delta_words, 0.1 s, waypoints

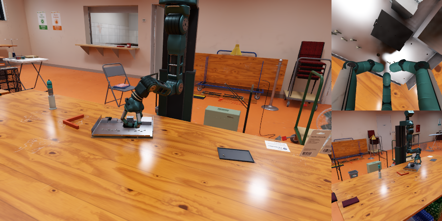R -144 451 989, 0 100 0, 100 0 6, 15, tips 0 -16 136, 14 8 136, -14 8 137. Base. Camera 494, 2 34 94, 100 -5 0

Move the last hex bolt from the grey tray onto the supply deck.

R right 52 up 32 near 15 ccw 11 open 1t500500500i500500500m500500500 B500500500
